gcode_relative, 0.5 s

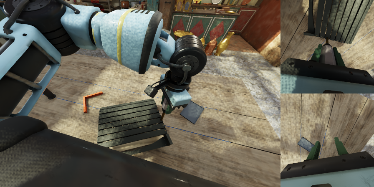R 432 -441 257, -1 0 -100, -89 -46 1, 46. L 407 -28 225, 0 0 -100, 89 47 0, 34. Base. Head 15 50. Camera 190 20 540, 62 17 -77, 26 -97 0

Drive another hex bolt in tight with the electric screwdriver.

T2 G91 G1 X-0.1 Y0.0 Z-0.4 A0.0 B0.0 C0.0 S0.5
